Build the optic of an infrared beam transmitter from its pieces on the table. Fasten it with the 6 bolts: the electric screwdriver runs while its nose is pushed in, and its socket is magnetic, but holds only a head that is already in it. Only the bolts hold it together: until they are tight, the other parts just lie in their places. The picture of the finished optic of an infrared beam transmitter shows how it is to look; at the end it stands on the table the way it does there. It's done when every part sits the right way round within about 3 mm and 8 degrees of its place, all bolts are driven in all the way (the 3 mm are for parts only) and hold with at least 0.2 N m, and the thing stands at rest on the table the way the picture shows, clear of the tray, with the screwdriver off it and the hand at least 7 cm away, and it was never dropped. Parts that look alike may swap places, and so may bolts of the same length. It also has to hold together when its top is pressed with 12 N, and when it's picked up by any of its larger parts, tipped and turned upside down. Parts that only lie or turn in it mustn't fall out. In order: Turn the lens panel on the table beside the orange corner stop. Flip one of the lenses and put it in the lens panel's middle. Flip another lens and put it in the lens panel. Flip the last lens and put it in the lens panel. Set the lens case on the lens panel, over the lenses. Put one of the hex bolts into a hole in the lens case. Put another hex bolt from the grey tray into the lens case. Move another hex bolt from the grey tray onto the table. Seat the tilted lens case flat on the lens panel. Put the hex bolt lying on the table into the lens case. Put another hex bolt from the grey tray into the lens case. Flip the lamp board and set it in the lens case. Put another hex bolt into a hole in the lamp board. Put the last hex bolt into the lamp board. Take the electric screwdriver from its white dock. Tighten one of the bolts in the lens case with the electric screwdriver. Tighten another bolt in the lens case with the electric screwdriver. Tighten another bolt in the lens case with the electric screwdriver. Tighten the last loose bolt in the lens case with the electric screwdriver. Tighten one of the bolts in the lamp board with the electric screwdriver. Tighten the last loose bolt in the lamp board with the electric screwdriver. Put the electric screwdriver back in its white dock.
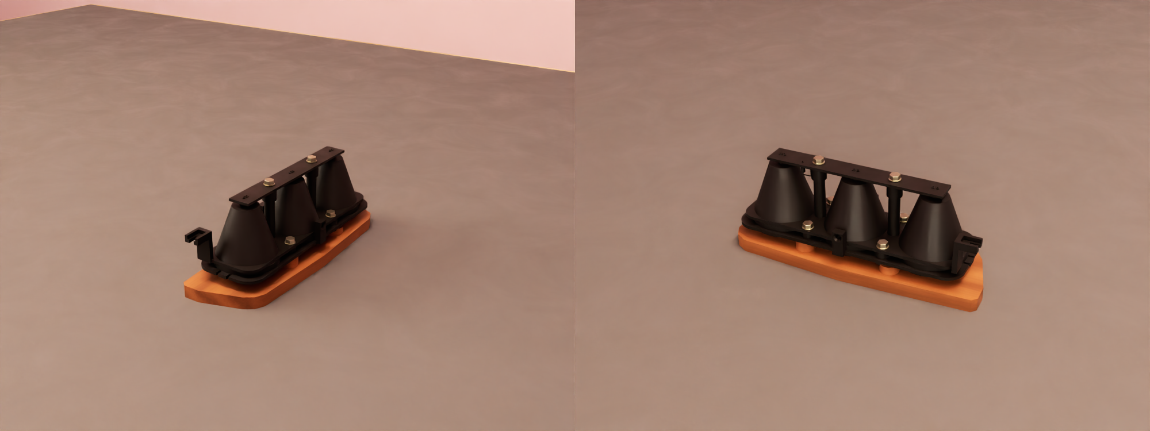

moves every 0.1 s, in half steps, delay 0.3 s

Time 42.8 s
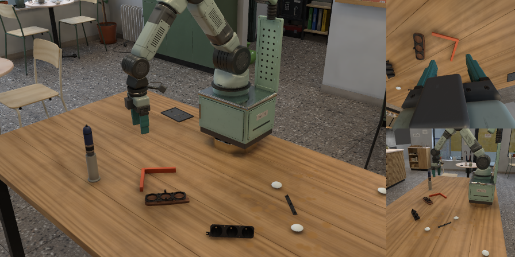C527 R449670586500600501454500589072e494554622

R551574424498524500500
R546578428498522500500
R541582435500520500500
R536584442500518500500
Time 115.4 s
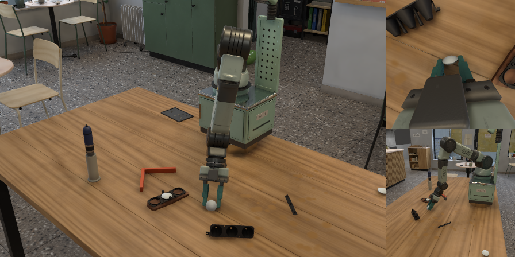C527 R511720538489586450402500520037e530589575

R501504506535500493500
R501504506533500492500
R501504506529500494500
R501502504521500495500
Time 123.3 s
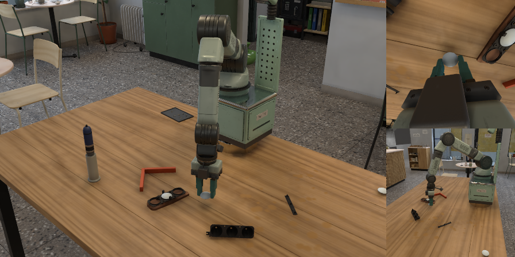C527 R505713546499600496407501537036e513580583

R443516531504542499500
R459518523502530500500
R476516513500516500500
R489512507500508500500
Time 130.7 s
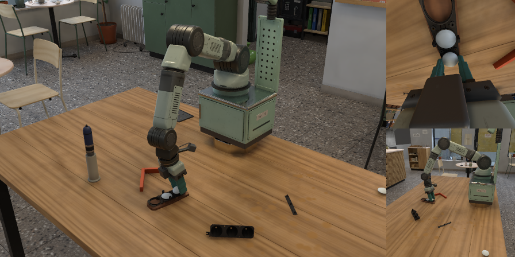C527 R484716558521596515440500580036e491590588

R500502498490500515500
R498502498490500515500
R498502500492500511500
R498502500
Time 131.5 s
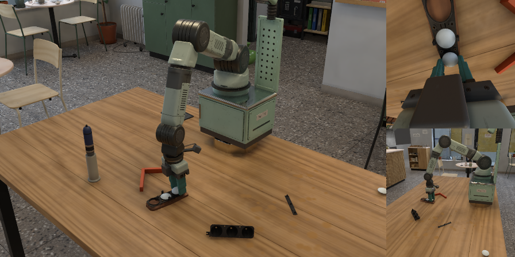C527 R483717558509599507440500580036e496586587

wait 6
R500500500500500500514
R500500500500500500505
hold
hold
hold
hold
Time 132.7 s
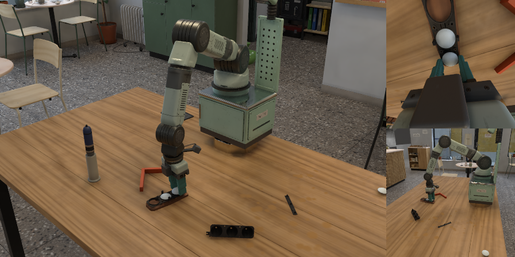C527 R483717558509599507440500580039e496586587

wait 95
R500496500
R500490500
R504482497
R513474494
R530468486503500496500
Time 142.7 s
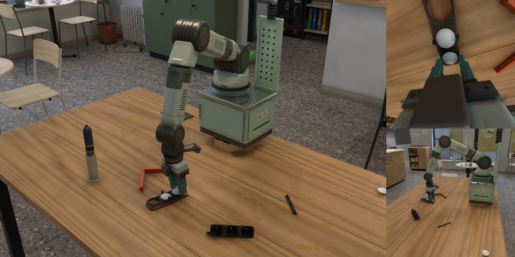C527 R483717558509599507440500580041e496586587

R547464478503500494500
R569466469505500493500
R588472463507500491500
R598478459507500491500
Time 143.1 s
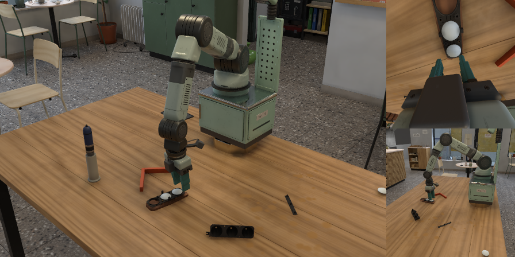C527 R487711556510599508440500580041e498582588

R602484461508500489504
R604488464508500489500
R611488467510500487500
R609488470510500489500
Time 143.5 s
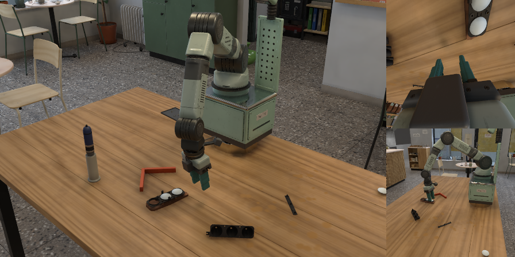C527 R502706549515598511440500580041e508580585

R609490472508500489500
R612492475508500487500
R608494478508502487500
R616496479510500487500
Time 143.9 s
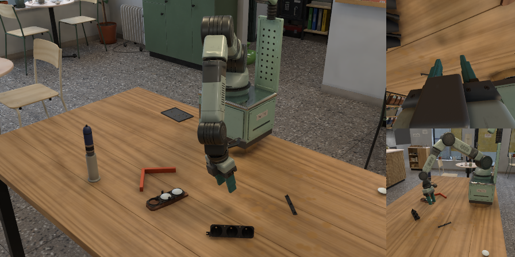C527 R527703541524595518440500580045e517582581

R611498483510500489500
R611498487508500489500
R610498493508500489500
R613500497508500487500
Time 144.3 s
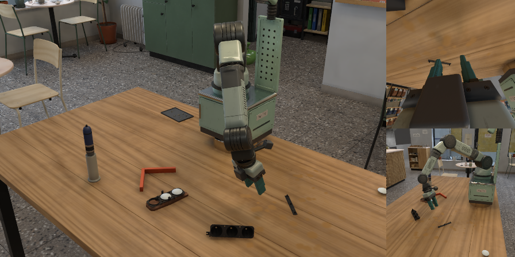C527 R551702537532592524440499580045e526586577

R615500499508500487500
R613500501508500489500
R614500505508500489500
R614502509508500487500
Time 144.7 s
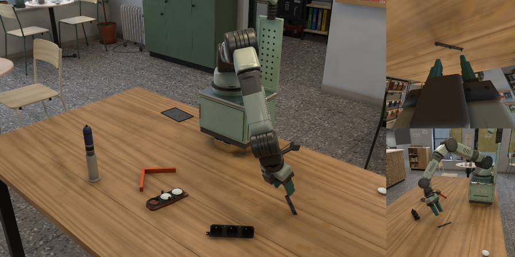C527 R574701535539587530440500580045e535592574

R614504511510502487500
R615506517510500487500
R614506519508500487500
R610508523508500489500
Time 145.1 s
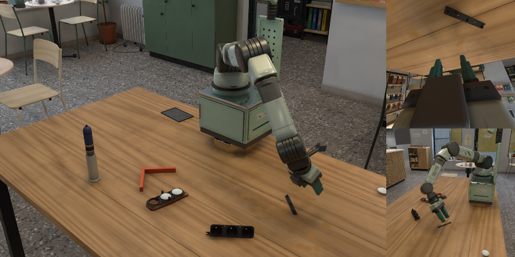C527 R597701537546582535440500580045e545598572

R609508527508502489500
R609510531508502489500
R607510531508500487500
R606514536508500487500
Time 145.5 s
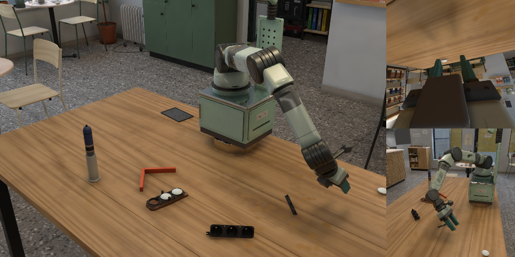C527 R618703540552576539440500580045e555607571

R600514538508500489500
R596516539507500491500
R592522539507500491500
R574524532505502491500
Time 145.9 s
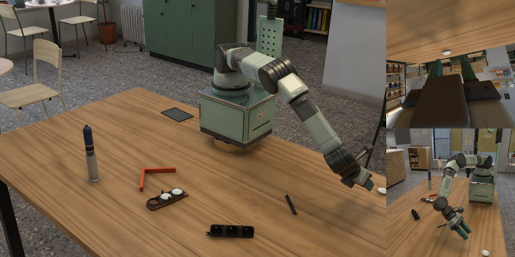C527 R643705548558568544440500580045e565616573

R557524526503502492500
R534520515
R521516509502500498500
hold
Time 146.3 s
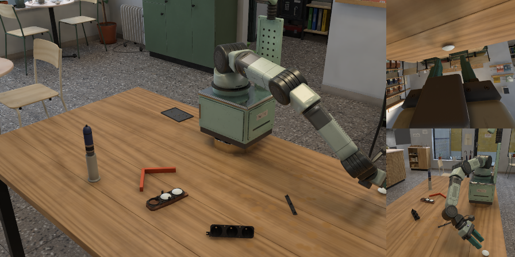C527 R660710555562563547440500580045e575627576

R502502502
R500500500
hold
hold
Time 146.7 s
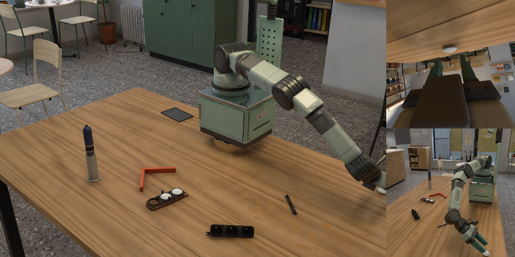C527 R664712557563561548440499580045e579632578

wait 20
R500502500
R502506500
R504510503
R503514504
R503518504
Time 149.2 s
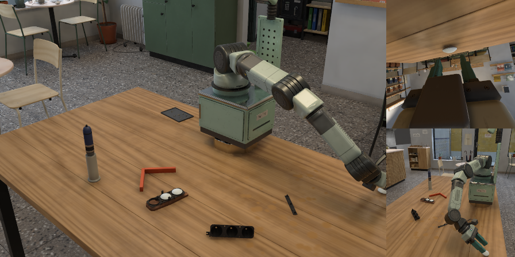C527 R664713557563561548440500580045e579632578

R505522507
R505520507
R505516505
R504512503
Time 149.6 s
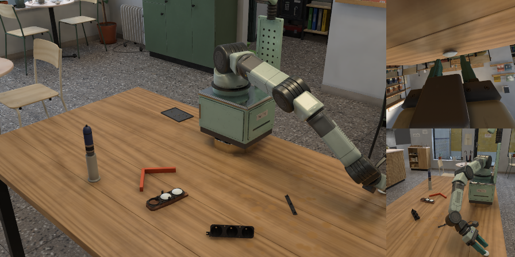C527 R664715558563561548440500580045e579635579

R504510503
hold
hold
hold
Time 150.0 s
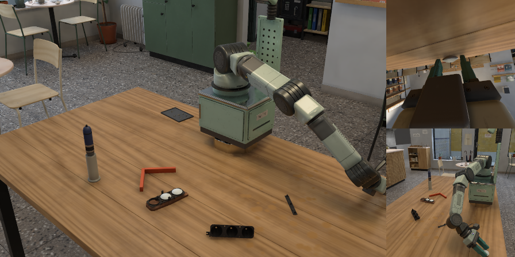C527 R665719559563561548440500580045e581638580

R500500500500500500497
R500500500500500500508
hold
R500500500500500500497
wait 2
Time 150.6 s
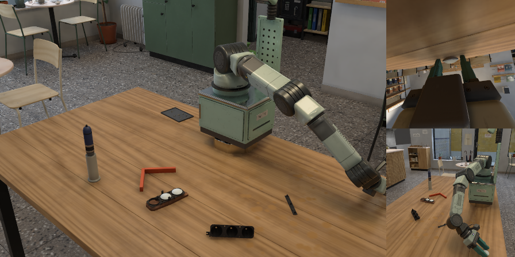C527 R666719559563561548440500580045e581639580

hold
R500500500500500500497
hold
R500500500500500500497
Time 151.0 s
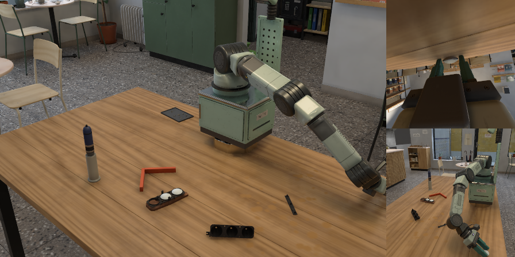C527 R666719559563561548440500580040e581639580

hold
hold
hold
hold
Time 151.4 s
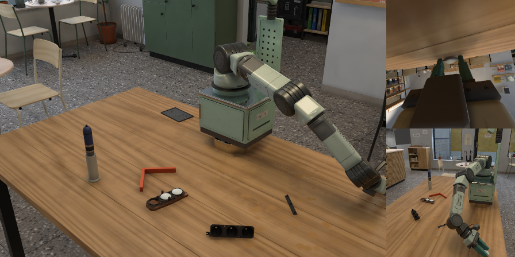C527 R666719559563561548440500580036e581639580

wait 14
R500498500497500504500
R500494500493500509500
R494486497486500514500
R485478490483500520500
R470470482481498520500
R453466472479494517500
R433468461478492515500
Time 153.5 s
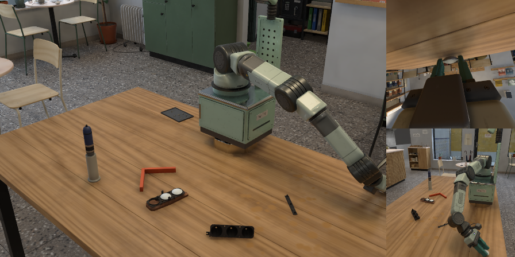C527 R665718559559567545440500580036e582633580

R417472455480492511500
R405480453483490508500
R398482452481488508500
R397484456481488509500
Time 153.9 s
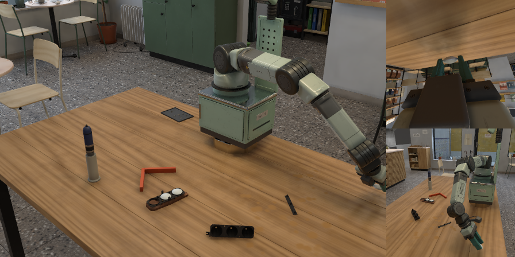C527 R656712553549580535437504578036e581617579

R397488458481488509500
R390492461481488509500
R393492469481488509500
R391494473482486512500
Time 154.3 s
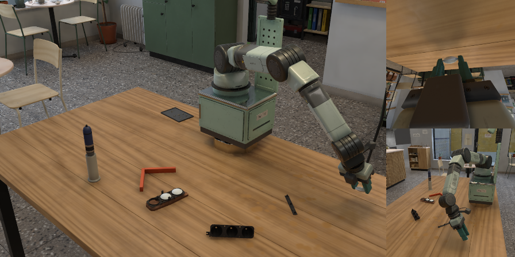C527 R639708545543586528432510573036e571606577

R388496477482486512500
R383496482482486512500
R386496489480486511500
R384498490480486511500
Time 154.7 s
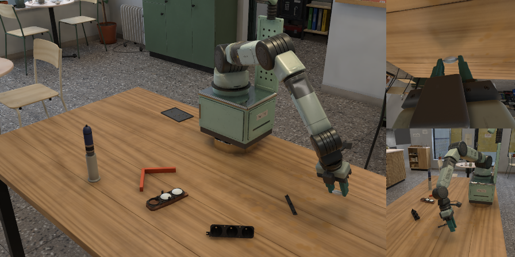C527 R614706537534592518425515564036e562597576

R387500497482486512500
R389502501484486514500
R384502507484486514500
R385504513484486514500
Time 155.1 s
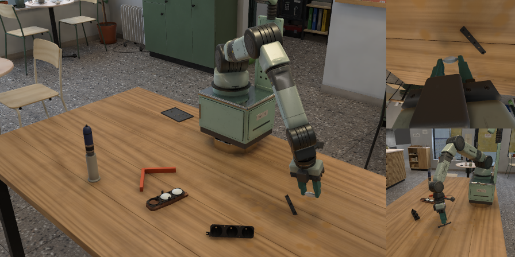C527 R593706534526596509418517555036e551588578

R384506519484486514500
R390508523484486514500
R387510527484486514500
R393512530486486514500
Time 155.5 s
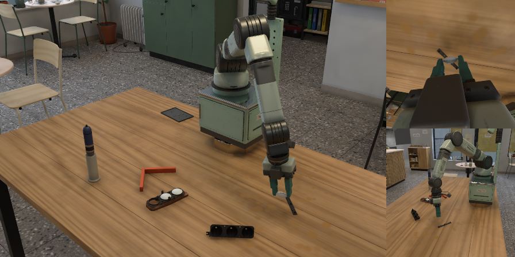C527 R566706535516599499411515543036e542581580

R393512534488486515500
R396514538488488515500
R400516539488488515500
R410522538488490513500
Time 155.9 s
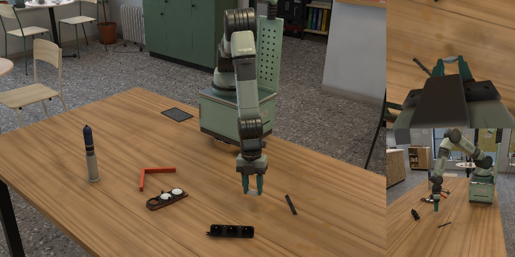C527 R543708541507599488406510532036e533577582

R427524533488492511500
R444528525482494512500
R466526516470496510500
R481524509462498511500
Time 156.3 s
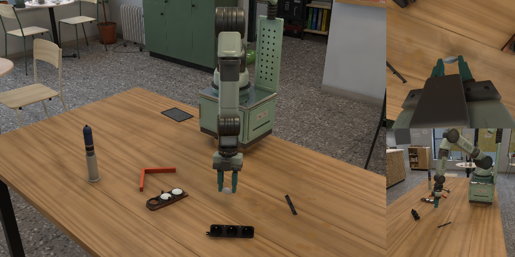C527 R523712548499598480403504523036e526576583

R492518503456500510500
R498510500458500509500
R500504500467500508500
R498500498479500505500
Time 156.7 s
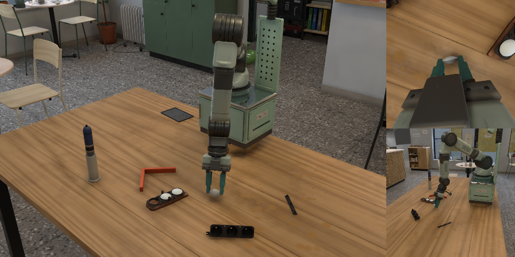C527 R514717552494594465402501520036e526582580

R500500498
hold
hold
hold
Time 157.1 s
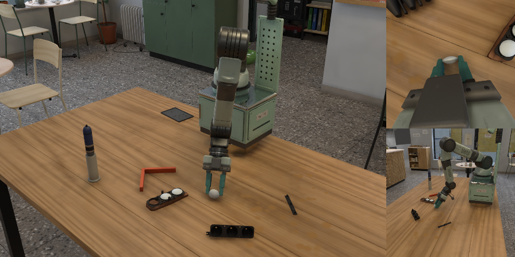C527 R514719552488581442402500520036e529591575

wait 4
R500502500
hold
R500502500
R500502500
R500504500
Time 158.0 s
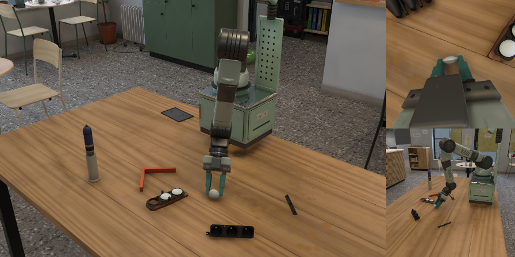C527 R514719552488580441402500520036e529591575

hold
R501502504
R501504510504500499500
R502504514508500497500
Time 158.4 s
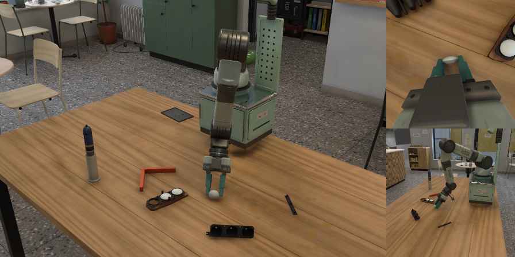C527 R514719552488580441402500520036e529592574

R504504517517500496500
R504504515527500496500
R502504512533500494500
R502506512535500493496
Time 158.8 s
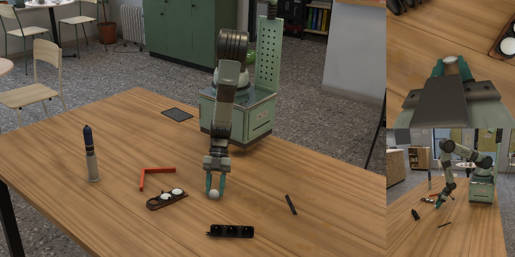C527 R514720554489581443402500520036e528591575

R503506510535500493508
R501504508535500493500
R501502508537500493500
R501502506535500493500
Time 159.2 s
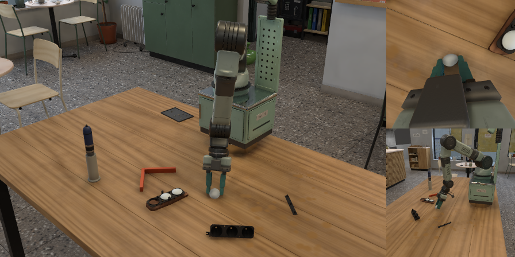C527 R515720556491590458402500520037e527585578

R501504506529500494500
R501504506521500495500
R501504504512500498500
hold
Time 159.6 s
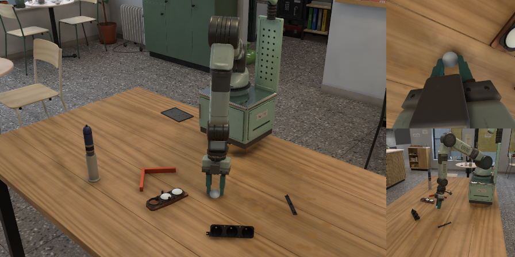C527 R515721558497599485402500520036e521582580

hold
hold
hold
R500504502
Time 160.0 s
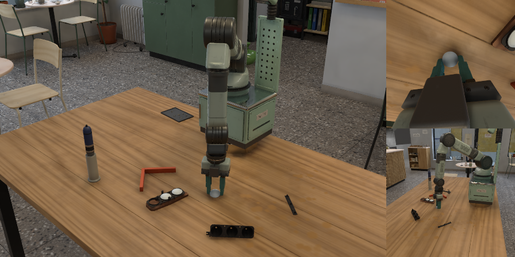C527 R515721559499600495402500520036e519583580

hold
hold
hold
hold
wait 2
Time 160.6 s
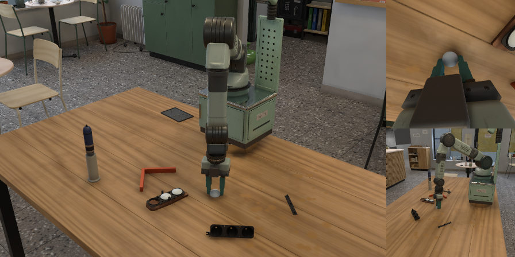C527 R515721559499600495402500520036e519583580

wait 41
R500502500
R500498500
R494486499500502500500
R486472496500506500500
R473458490502512498500
R455450486504518499500
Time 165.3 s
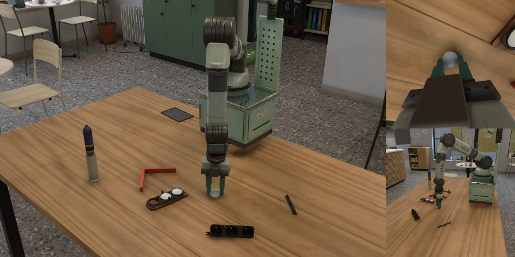C527 R515721559499600495402500520036e519583580

R434450481504526499500
R420456479502534498500
R407466473502538498500
R401478471502540498500
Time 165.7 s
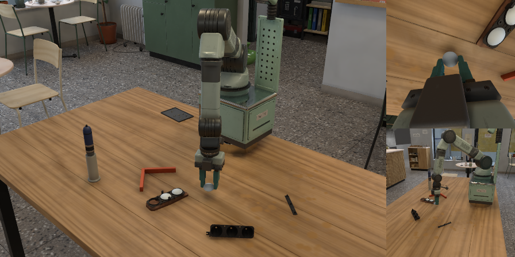C527 R508712557499600497404500529036e514577585

R397490470502542498500
R401500472500540500500
R403510473500540500500
R413522474500536500500
